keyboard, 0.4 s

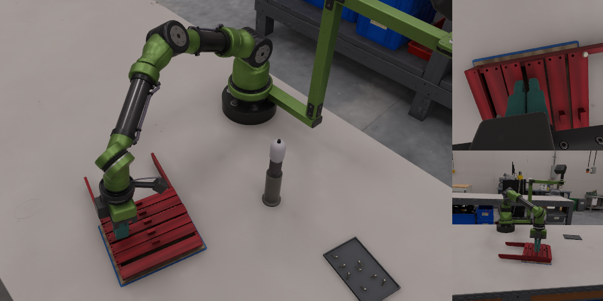R -237 838 544, -11 99 -7, -46 1 89, 6. Camera 910, 0 73 68, 100 0 0

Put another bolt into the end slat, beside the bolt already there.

> a15 f2 w35 x6
